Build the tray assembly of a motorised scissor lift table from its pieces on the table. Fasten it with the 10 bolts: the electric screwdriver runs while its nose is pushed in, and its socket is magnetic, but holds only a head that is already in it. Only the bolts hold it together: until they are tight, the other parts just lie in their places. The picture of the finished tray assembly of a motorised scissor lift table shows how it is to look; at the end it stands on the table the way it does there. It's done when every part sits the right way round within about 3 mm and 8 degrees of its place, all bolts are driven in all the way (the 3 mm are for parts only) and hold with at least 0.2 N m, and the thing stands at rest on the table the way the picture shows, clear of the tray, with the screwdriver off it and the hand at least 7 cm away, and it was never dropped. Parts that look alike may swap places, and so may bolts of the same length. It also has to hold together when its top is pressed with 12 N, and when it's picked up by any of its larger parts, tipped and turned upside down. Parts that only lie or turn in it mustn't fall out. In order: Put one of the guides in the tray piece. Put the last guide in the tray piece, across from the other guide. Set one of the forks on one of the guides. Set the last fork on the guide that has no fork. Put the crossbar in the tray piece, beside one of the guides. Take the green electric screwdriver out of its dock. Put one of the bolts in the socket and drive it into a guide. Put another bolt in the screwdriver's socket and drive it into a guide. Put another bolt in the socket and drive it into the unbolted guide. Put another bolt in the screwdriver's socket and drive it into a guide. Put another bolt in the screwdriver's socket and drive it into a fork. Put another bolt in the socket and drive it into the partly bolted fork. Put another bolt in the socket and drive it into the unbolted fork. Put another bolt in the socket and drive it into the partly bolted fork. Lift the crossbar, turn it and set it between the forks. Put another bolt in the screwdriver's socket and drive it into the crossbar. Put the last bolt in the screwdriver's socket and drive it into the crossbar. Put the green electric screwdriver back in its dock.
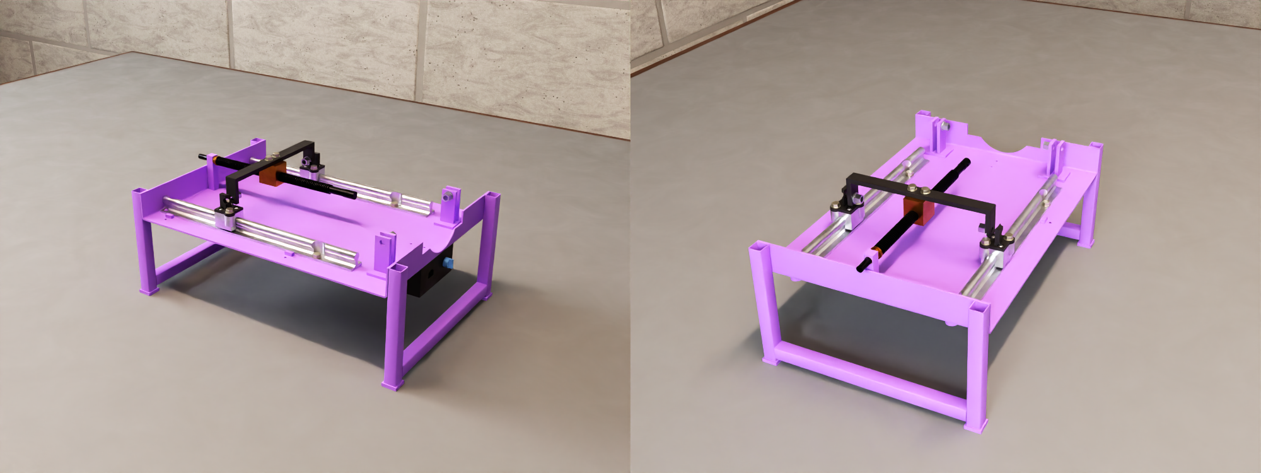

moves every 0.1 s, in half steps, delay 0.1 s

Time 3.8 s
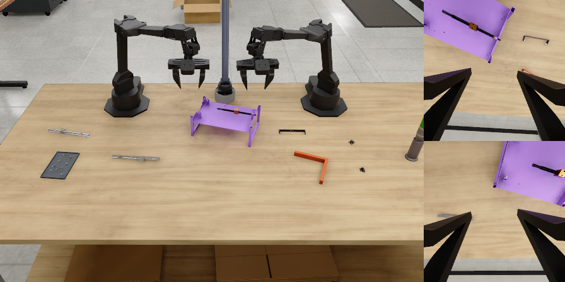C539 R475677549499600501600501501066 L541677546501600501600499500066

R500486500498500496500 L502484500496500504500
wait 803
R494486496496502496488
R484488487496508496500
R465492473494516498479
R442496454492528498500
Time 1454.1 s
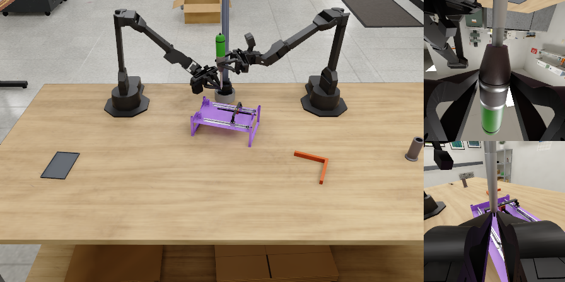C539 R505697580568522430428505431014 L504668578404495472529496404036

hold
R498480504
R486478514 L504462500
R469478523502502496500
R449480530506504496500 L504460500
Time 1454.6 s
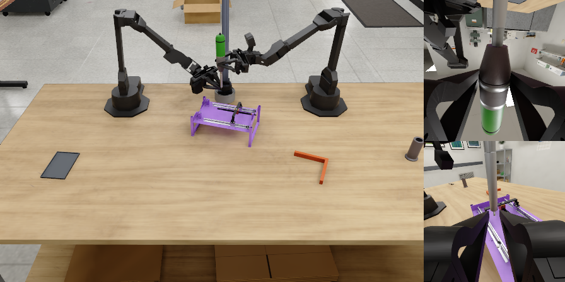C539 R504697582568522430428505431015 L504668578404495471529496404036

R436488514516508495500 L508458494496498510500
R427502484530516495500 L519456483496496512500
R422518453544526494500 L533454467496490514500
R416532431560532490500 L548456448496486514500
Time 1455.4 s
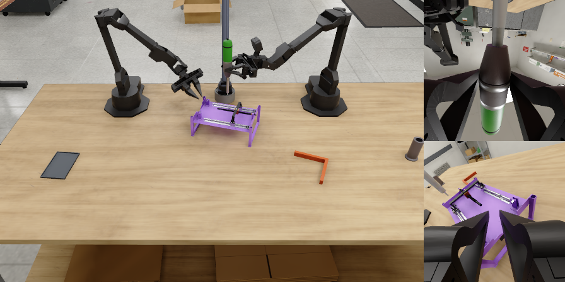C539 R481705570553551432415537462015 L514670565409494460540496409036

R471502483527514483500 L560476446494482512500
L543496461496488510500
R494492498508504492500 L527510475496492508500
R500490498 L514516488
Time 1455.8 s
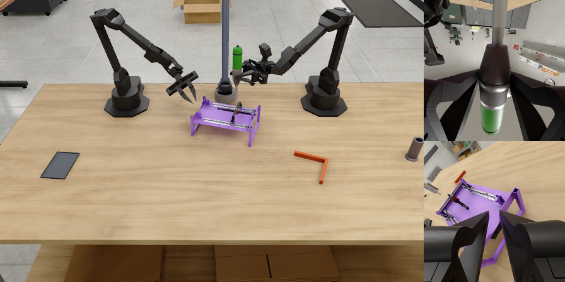C539 R477707568552556435415545472015 L521672557412492453548496412036

R502490498502500496500 L504516496
L502502500498500504500
L500486500
L500472500496500508500
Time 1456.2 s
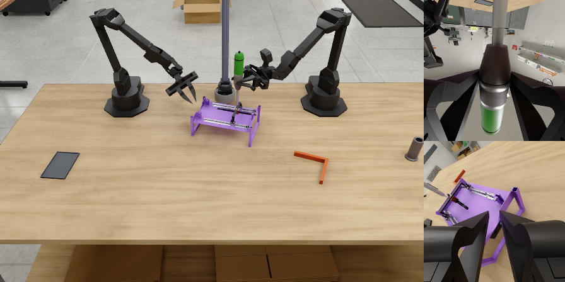C539 R477707568552557436415546472015 L522677556413493452549496413036

L500466500
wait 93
L500472500
L498478498
L498480498496500506500
L496484498
hold
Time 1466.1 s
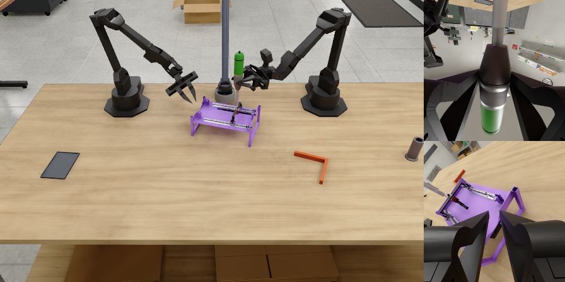C539 R477707568552557436416546472015 L522677556413492452549496413036

L496484498498500504500
L496484498
L496486498498500504500
L496486498
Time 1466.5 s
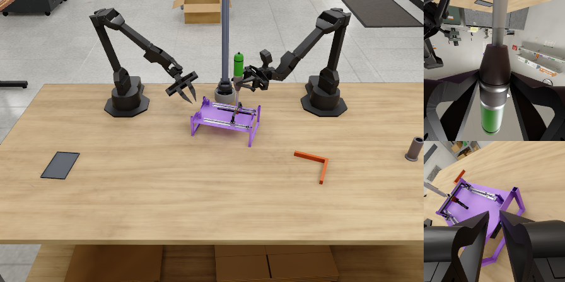C539 R477707568552557436416546472015 L522678556413493452549496413036

L496486498498500504500
L498484498
L498484498
L498482498498500504500
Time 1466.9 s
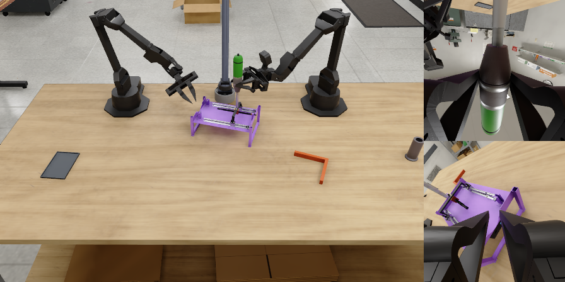C539 R477707568552557436416546472015 L522680556413494452549496413036

hold
hold
hold
hold
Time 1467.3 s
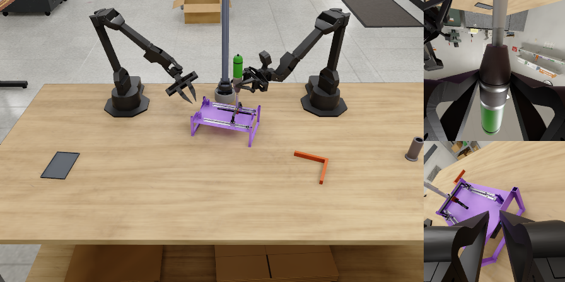C539 R477707568552557436416546472015 L522680556413494452549496413036

hold
hold
hold
hold
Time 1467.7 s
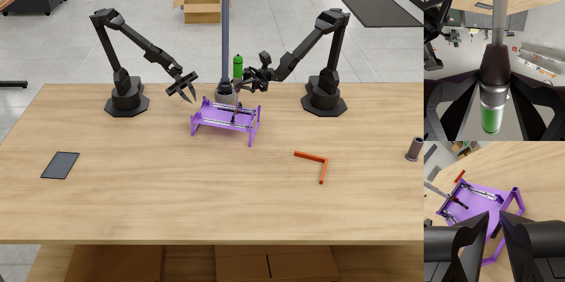C539 R477707568552557436416546472015 L522680556413494452549496413036

hold
hold
hold
hold
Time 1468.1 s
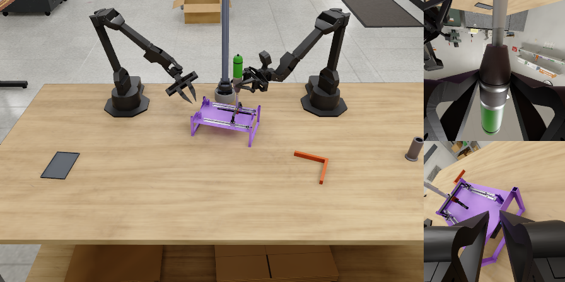C539 R477707568552557436416546472015 L522680556413494452549496413036

hold
hold
hold
hold
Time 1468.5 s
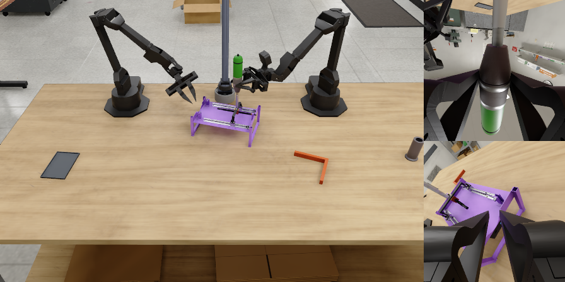C539 R477707568552557436416546472015 L522680556413494452549496413036

hold
hold
hold
hold
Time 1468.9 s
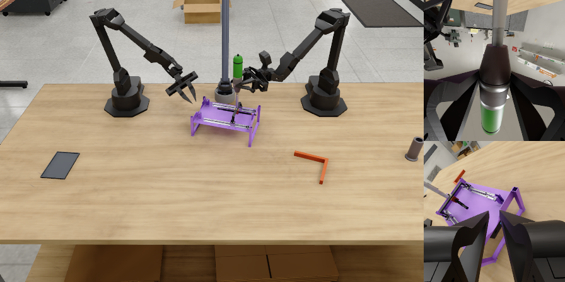C539 R477707568552557436416546472015 L522680556413494452549496413036

hold
hold
hold
hold
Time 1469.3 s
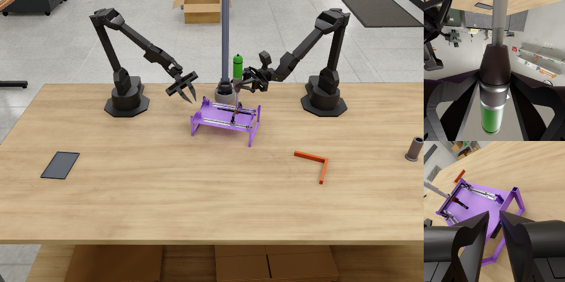C539 R477707568552557436416546472015 L522680556413494452549496413036

hold
hold
hold
hold
